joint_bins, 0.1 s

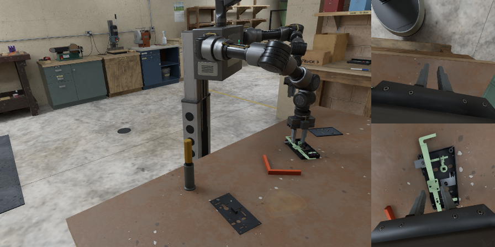R joints 90 25 -123 88 -57 2 31, 541 -235 59, -1 0 -100, 84 54 -1, 37. L joints 95 36 -111 120 -72 -6 140, 440 241 142, 0 -1 -100, 53 85 0, 22. Torso joints 761. Base. Camera 598 -1422 624, -45 80 -39, 88 48 -5

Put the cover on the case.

132 134 129 134 126 128 131 85 128 128 128 128 128 128 128 50 128 128 128 128
